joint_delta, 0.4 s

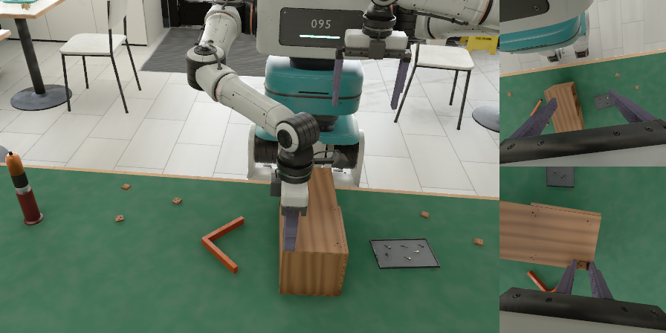R joints 85 5 -91 52 -93 86 -46, 580 -46 150, 0 0 -100, 100 5 0, 30. L joints 108 37 -78 129 -64 98 -84, 283 114 332, 0 0 -100, 0 100 0, 128. Torso joints 392. Base. Camera 1275 -68 813, -82 -8 -57, -10 99 1

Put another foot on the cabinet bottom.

R522537509558511523503500 L500499500500500500501500 B500500500
